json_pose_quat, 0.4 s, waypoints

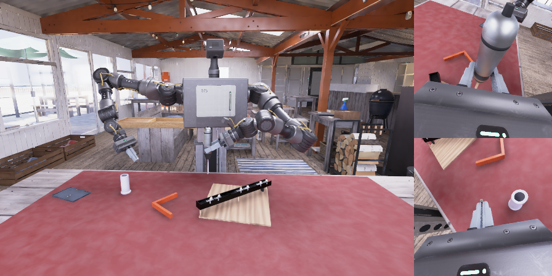R 219 -429 145, 38 57 -72, 72 -68 -16, 2. L 367 -74 229, -8 -88 -48, -100 9 0, 35. Base. Camera 1359 -188 527, -96 11 -24, 11 99 0
{"right": {"position": [0.219, -0.429, 0.145], "rotation": [0.212, -0.863, -0.342, -0.307], "gripper": 0.002}, "left": {"position": [0.367, -0.074, 0.229], "rotation": [0.378, 0.581, -0.632, 0.346], "gripper": 0.035}, "base": [0.000, 0.000, 0.000]}

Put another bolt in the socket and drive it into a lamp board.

{"right": {"position": [0.223, -0.332, 0.147], "rotation": [0.285, -0.770, -0.400, -0.407], "gripper": 0.000}, "left": {"position": [0.330, -0.127, 0.237], "rotation": [0.379, 0.580, -0.632, 0.346], "gripper": 0.000}}
